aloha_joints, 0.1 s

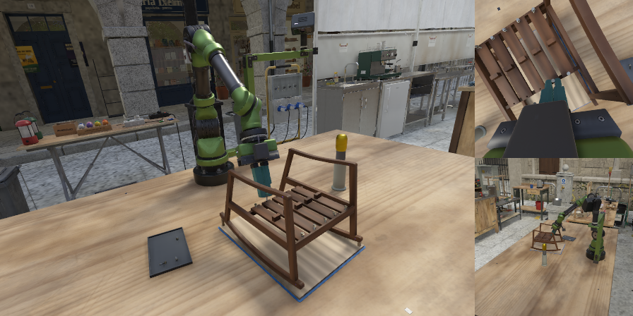R joints 24 13 24 121 -33 29 25, 428 -34 129, 42 -10 -90, -23 -97 0, 6. Camera 871 -317 416, -84 41 -35, 47 88 -9
[0.419, 0.220, 0.422, 2.108, -0.569, 0.503, 0.443, 0.07]

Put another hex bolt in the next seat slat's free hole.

[0.415, 0.223, 0.418, 2.112, -0.574, 0.496, 0.451, 0.00]
